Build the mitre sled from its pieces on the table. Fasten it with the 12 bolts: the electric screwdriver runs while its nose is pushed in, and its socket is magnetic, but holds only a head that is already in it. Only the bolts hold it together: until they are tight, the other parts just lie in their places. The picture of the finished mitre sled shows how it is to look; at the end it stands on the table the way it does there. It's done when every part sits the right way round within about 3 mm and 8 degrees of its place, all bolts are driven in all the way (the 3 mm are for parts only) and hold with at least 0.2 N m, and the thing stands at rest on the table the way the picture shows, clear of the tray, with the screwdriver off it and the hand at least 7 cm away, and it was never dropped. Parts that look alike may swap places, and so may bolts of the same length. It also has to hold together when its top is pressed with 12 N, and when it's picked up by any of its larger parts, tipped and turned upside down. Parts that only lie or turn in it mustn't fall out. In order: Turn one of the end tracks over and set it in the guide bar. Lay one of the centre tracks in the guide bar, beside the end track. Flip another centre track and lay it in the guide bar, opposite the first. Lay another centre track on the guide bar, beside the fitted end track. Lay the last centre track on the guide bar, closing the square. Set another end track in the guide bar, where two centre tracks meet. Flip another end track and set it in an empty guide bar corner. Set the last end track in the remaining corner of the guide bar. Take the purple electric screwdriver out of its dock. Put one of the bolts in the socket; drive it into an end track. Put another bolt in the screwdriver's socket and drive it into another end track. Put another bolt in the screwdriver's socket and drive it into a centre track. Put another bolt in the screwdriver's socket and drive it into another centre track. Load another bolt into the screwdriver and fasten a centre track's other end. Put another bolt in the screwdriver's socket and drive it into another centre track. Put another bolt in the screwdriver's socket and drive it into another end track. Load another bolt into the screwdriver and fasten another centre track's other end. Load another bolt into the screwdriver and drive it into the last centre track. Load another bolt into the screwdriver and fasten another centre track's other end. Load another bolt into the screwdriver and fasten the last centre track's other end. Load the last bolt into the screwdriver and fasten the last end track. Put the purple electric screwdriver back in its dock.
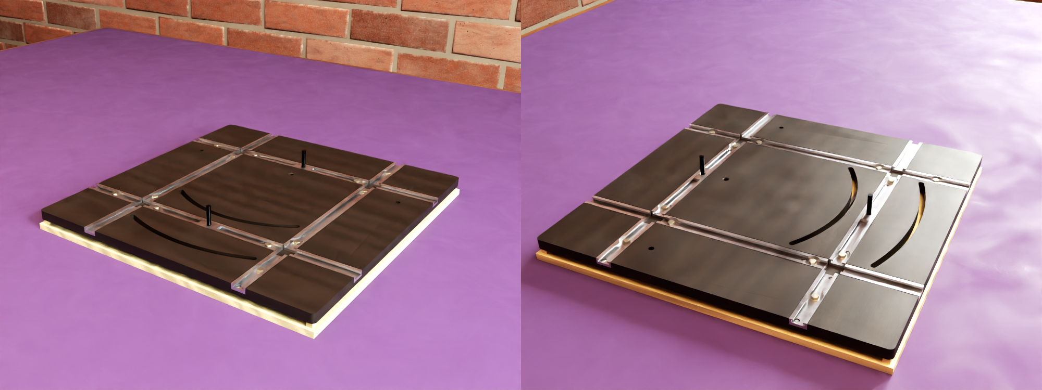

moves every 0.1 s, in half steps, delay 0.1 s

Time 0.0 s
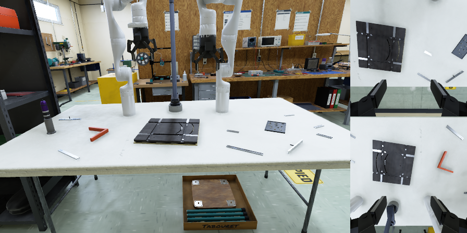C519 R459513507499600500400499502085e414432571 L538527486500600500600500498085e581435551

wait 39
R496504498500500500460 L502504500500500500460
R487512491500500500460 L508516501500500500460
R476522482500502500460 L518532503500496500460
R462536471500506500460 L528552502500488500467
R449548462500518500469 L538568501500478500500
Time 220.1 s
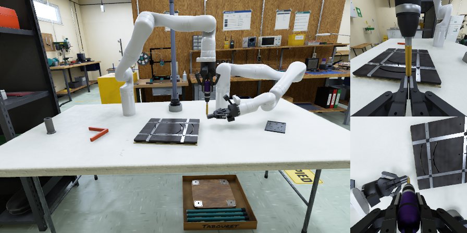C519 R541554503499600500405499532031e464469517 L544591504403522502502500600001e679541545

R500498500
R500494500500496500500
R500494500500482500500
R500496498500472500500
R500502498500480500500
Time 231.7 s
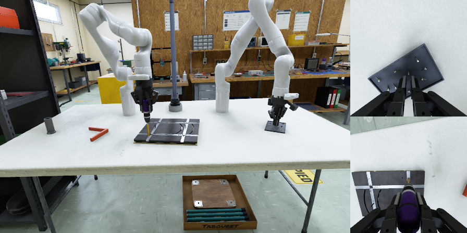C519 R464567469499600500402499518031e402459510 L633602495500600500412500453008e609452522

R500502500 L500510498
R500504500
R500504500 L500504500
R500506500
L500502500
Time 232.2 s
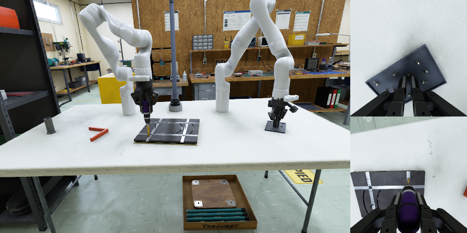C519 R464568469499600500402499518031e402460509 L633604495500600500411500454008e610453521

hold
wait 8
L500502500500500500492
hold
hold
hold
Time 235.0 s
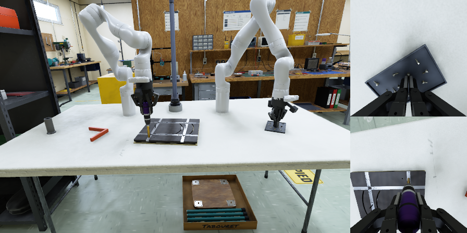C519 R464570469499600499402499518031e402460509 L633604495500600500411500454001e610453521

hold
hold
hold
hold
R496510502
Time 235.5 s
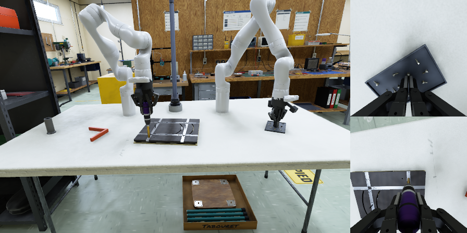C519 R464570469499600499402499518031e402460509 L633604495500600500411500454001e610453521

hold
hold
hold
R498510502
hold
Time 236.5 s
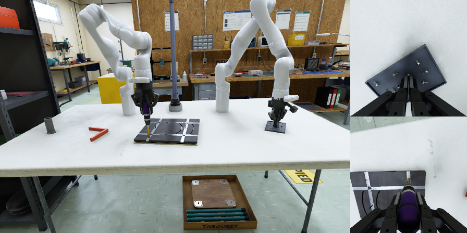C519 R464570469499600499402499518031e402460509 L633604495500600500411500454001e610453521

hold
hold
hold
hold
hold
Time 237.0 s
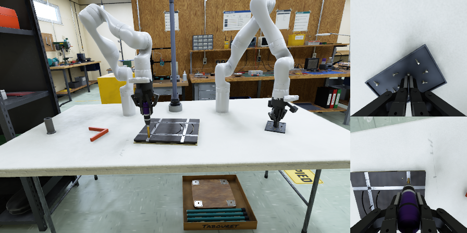C519 R464570469499600499402499518031e402460509 L633604495500600500411500454001e610453521

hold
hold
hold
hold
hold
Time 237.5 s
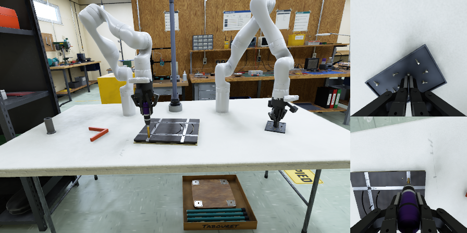C519 R464570469499600499402499518031e402460509 L633604495500600500411500454001e610453521

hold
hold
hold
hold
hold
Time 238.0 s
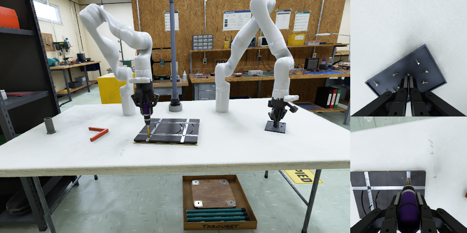C519 R464570470499600499401499517031e402460509 L633604495500600500411500454001e610453521

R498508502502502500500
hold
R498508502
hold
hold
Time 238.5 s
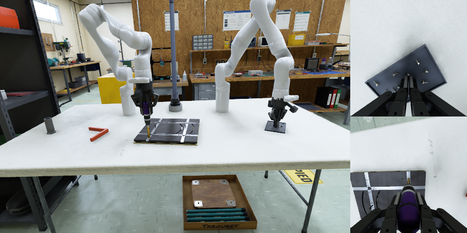C519 R464570469499600499402500518031e402460509 L633604495500600500411500454001e610453521

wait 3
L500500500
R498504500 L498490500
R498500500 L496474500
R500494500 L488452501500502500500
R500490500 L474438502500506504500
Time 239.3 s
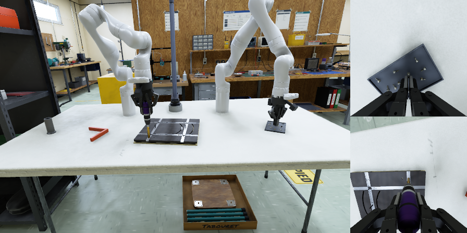C519 R464570469499600500402500518031e402460509 L633602495500600500411500454001e609452522

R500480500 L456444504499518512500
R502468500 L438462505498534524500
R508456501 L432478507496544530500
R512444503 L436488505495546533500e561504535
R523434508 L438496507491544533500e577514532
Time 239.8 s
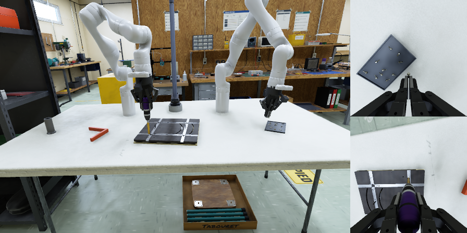C519 R464562470499600500402499518031e402458511 L619589496484599500403484479001e608445534

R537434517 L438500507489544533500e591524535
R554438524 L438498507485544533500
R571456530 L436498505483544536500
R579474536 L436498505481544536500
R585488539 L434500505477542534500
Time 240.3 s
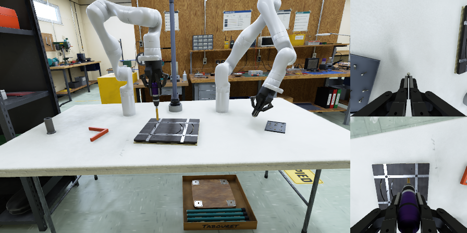C519 R478548475499600500402499518031e409454515 L602588498457590501412457522001e627450541

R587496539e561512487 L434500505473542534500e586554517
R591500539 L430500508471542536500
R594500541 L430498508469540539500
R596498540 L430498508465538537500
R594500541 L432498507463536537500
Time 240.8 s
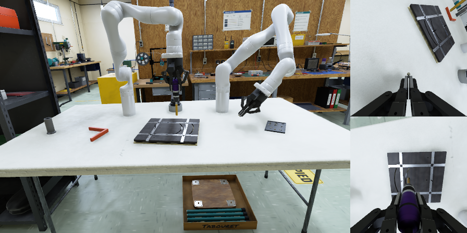C519 R502547486499600500402499518031e427456513 L584588500431573502445446564001e648464544

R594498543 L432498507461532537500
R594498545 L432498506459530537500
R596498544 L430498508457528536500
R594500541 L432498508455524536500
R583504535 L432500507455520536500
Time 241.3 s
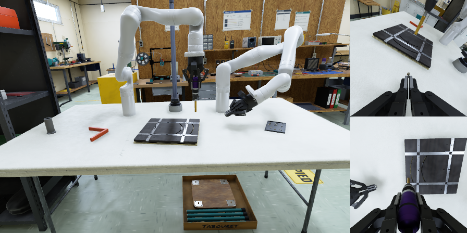C519 R525547496499600500402499518031e448462514 L568587502413550502480462590001e669492546

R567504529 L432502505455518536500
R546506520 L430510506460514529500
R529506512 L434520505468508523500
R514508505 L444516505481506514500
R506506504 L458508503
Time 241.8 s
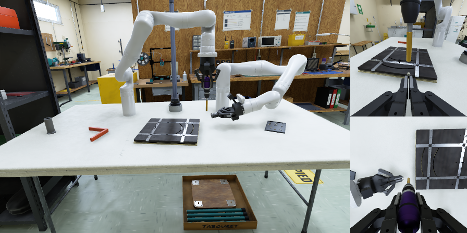C519 R541549503499600500402499518031e463468517 L548590504403522502501498600001e679531546

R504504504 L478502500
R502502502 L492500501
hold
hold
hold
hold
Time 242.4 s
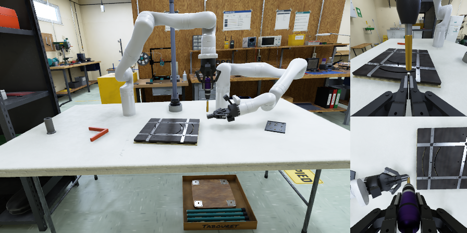C519 R541550504499600500402499518031e464469517 L544591504403522502502499600001e678536542

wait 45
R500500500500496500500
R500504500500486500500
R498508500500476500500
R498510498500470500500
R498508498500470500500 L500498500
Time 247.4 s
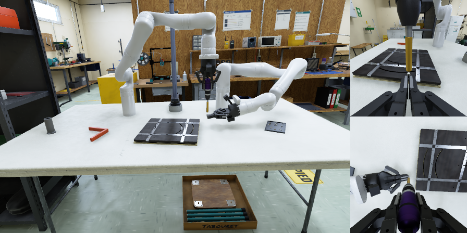C519 R541551504499600500400499509031e464469517 L544591504403522502502499600001e678536542

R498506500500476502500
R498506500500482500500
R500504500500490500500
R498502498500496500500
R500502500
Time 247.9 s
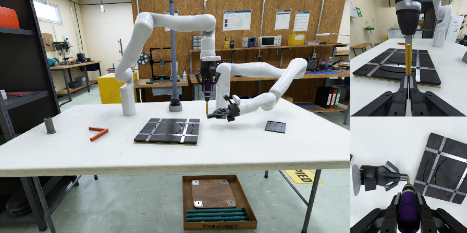C519 R541553504499600500401499489031e463470515 L544590504403522502502499600001e678536542

hold
R500502500
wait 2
R500502500
R500506500
R500508500
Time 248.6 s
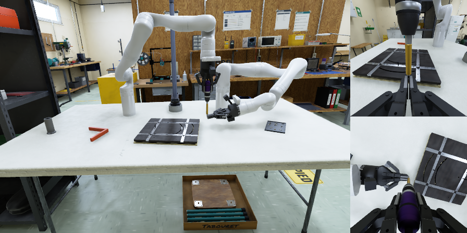C519 R541553504499600500401499488031e463470515 L544591504403523502502499600001e678536542

hold
hold
R500502500
R500498500500496500500
R500498500500482500500e499510490
R500502500500472500500
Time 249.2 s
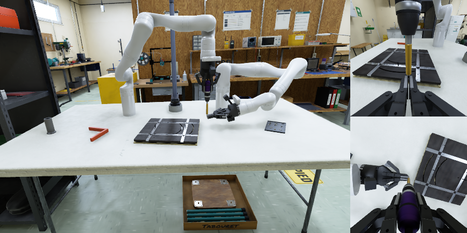C519 R541553504499600500401499487031e463470515 L544591504403523502502499600001e678535542

R500506498500480500500 L500500500
R500510500500492500500
hold
R498502500
R500498500
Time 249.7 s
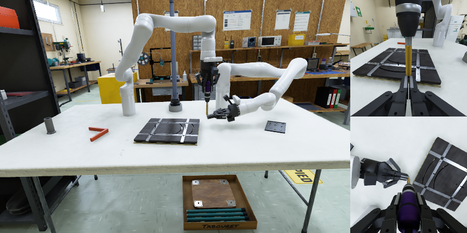C519 R541554504499600500404499474031e463472513 L544591504403523502502499600001e678536542

R500496500500496500500
R500496500500482500500
R500498500500472500500
R500504498500480500500
R500506498
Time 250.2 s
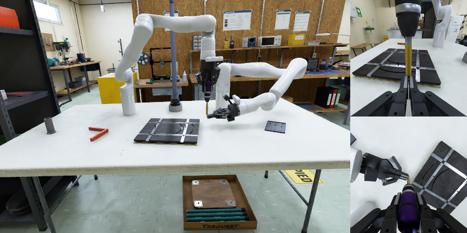C519 R541554504499600500408499461031e463473513 L544590504403522502502499600001e678536542

R500506500
hold
R500498500
R500494500500496500500
R500496500500482500500
R500498500500472500500
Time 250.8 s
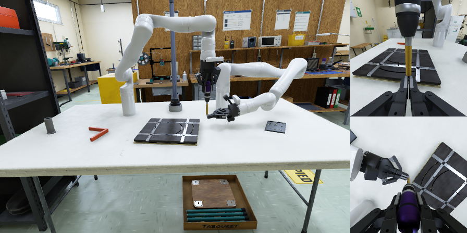C519 R541554504499600500409499459031e463473512 L544590504403522502502499600001e678535542

R500502500500480500500
R500506500
R500506500
hold
R500500500
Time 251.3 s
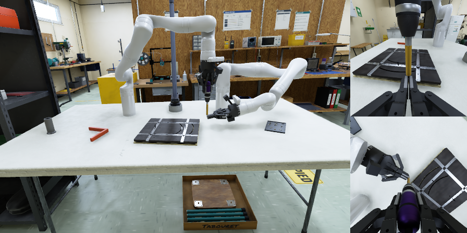C519 R541554504499600500415499447031e463474512 L544591504403523502502499600001e678536542

hold
R500500500
hold
hold
hold
hold
hold
R500500500
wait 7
L500500500500500500514
L500500500500500500505
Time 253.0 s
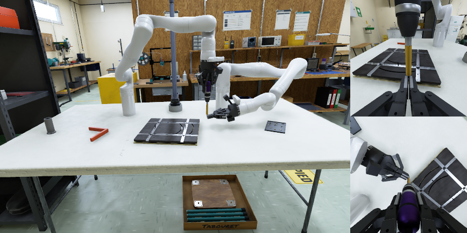C519 R541554504499600500415499447031e463474512 L544591504403522502502499600001e678536542

hold
hold
hold
hold
R500494500 L504500500
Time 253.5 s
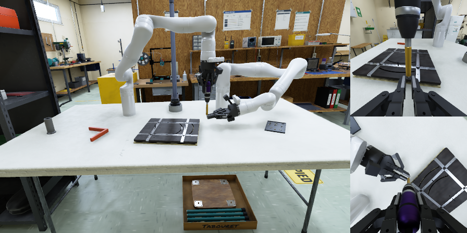C519 R541554504499600500415499447031e463474512 L544591504403522502502499600011e678536542

R500486500 L512498499
R496478502 L522494498
R486482505 L528488498500500500503
R471490508 L538486497504498500503
R449498510 L558488493516496495503
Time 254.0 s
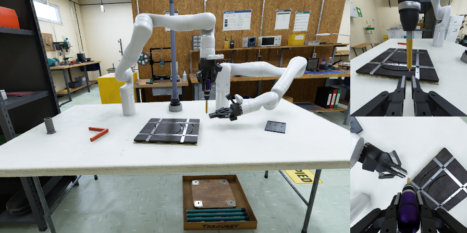C519 R540551504499600500415499447031e462472512 L548589504403522502502499600011e679533545

R431500516 L572494492529492488497
R417504519 L565498491547486482500
R413506521 L555502491561482479500
R413504521 L550502492564478477500
R415504521e424470506 L546502492562474475500e445372468
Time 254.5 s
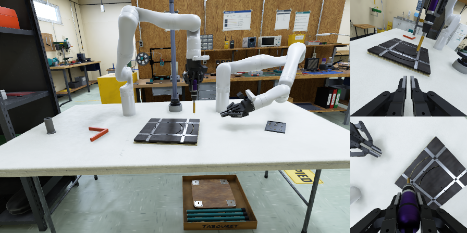C519 R522552508499600499415499447031e443462512 L564588502406533501490468594007e677511549

R417504519 L544502494560472475500
R419504517 L544502494556470477500
R421504518 L546504494554470478500
R423506518 L544502494552468478500
R423506516 L542500495550466478500
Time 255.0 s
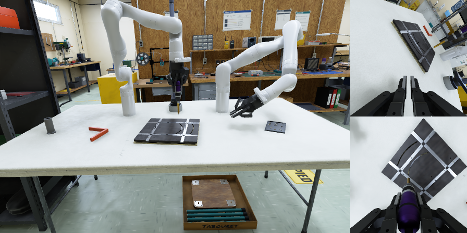C519 R500554514499600500415499447031e423453516 L576588500415552501458430557008e662483542

R425506518 L542502495548464478500
R427506518 L538502495544464478500
R429506518 L538502495542464479500
R429506518 L538502495540464479500
R431508518 L538502495538462479500
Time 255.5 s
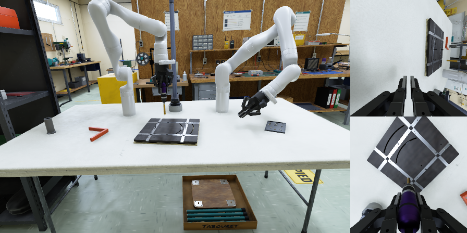C519 R482556518499600500415499447031e407447525 L586589499425566501434425511008e647467538

R433510515 L538502497536460479500
R445518512 L538500497534458479500
R465526509 L538500495534458479500
R476530506 L538500495534456479500e431470471
R484524503 L540500495532454479500e425472466
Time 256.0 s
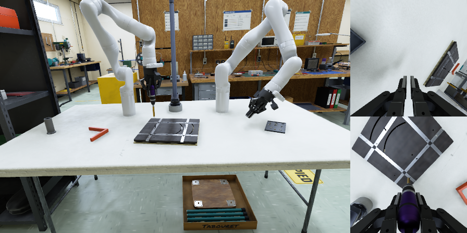C519 R465560522499600500415499447031e395445532 L597589497440580500428446456008e633457534

R494516500 L540500495530454479500e421476464
R500512500 L542502495528452480500e419484460
R500510500 L542500495526450478500e414488459
R500506500 L542502497526446478500e414494459
R500504498 L542502495524444478500e414500457
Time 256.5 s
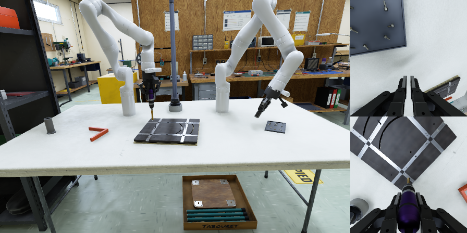C519 R463566523499600500415499447031e395446530 L608589496455589500451475416008e612452524

L544502494522442478500e414508453
R500502500 L544502492522442476500e416516451
L540504493518444478500
L538504495514448479500e450512476
L540506497514448479500
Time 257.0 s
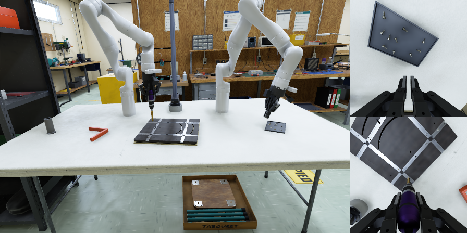C519 R463567522499600500415499447031e396446530 L620589494473596499500499400008e592454514

L538508495510446479500
L540510495508444479500
R500498500 L542516497507444481500
L548526494505444482500
L548532496503452482500
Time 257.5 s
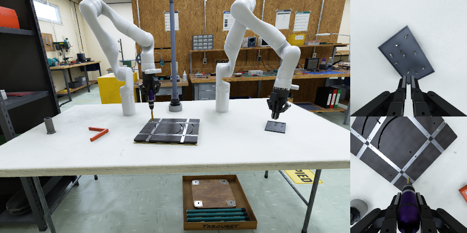C519 R463567522499600500415499447031e396446530 L631592493492600499549503413008e582458508

L532532497501474488500
L518526501500490496500
L508518499
L504508500
L500506500
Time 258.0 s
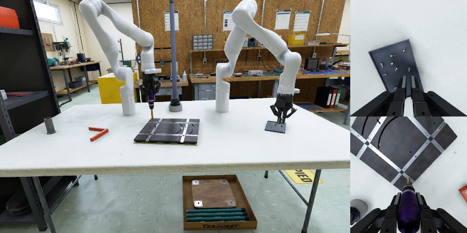C519 R462567522499600500415499447031e396446530 L639599492500600500569500427008e582464501

hold
L500502500
hold
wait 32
L500502500500498500500
R500500500 L502510502500492500500
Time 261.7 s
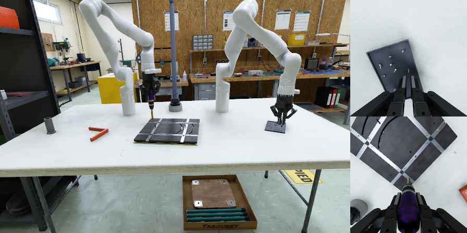C519 R463567522499600500415499447031e396446530 L639600492500600499568500427008e583464500

R498502500 L504518502502486500500
L504518504502486500500
R500502500 L502514500500490500500
L502510502
R500504500 L500506500
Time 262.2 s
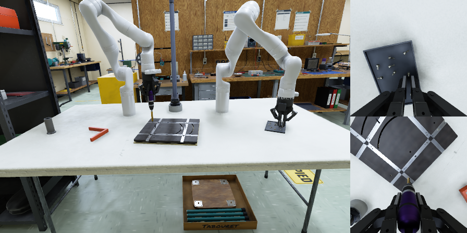C519 R462567522499600500415499447031e396446530 L639604493500600500575500434008e584468498

R500506500 L500502500
R500506500
L500502500
hold
hold
R500498500498500500500
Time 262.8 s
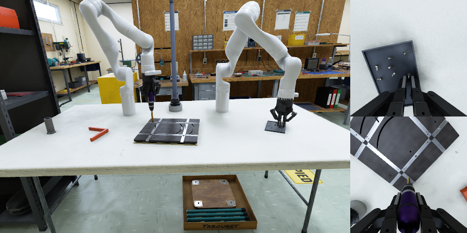C519 R462569522499600500415499447031e396447529 L639604493500600500575500434007e584468497

hold
hold
hold
hold
hold
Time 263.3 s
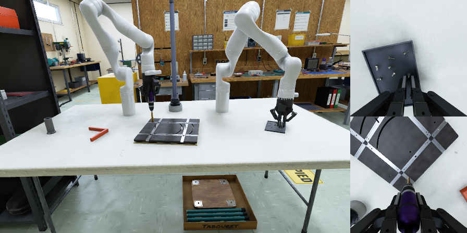C519 R462569522499600499415499447031e396446529 L639604493500600500575500434007e584468497

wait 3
L500502500500498498495
hold
L500502500500500500500
hold
R502500500
hold
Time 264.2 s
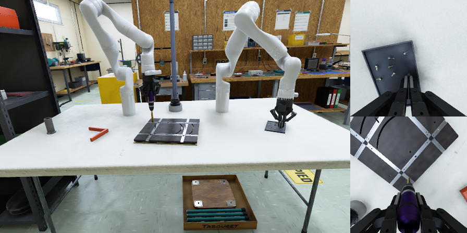C519 R462569522499600499415499447031e396446529 L639604493500600500576500434001e584468497

hold
hold
R498500502
hold
R496500502
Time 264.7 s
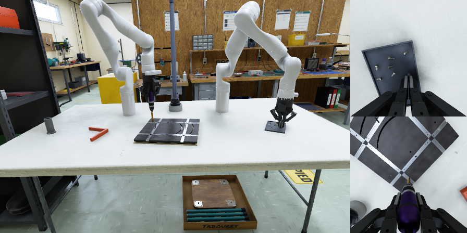C519 R462569523499600499415499447031e397446529 L639604493500600500576500434001e584468497

R498500500
R498500498
R500502498
R498504500
R498506502
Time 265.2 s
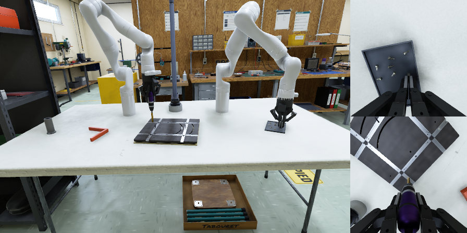C519 R462569522499600500415499447031e396446529 L639604493500600500576500434001e584468497

R498508502
R498508500
hold
hold
hold
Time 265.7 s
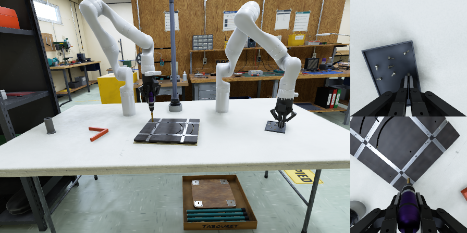C519 R462569523500600499415499447031e397446529 L639604493500600500576500435001e584468497

R498506502
hold
hold
R496506500
hold
